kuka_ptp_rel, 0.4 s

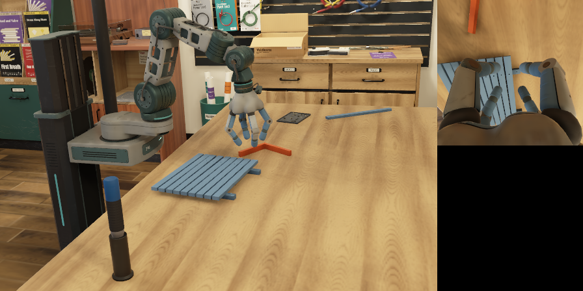R joints 7 12 12 106 -8 58 47, 589 -111 872, 8 5 -100, 52 -85 0, 59, tips 0 -39 157, 39 0 157, 0 39 157, -39 0 157. Torso joints 474. Base. Camera 994 -1666 1400, -30 90 -32, 95 30 -5

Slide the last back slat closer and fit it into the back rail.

PTP_REL {A1 -7.22, A2 0.26, A3 -2.69, A4 5.22, A5 -4.14, A6 -8.19, A7 15.75}
GRIP(58.8)
SET_index({index_x 1.5, index_y 0.0, index_z 0.1})
SET_ring({ring_x -1.6, ring_y 0.0, ring_z 0.1})
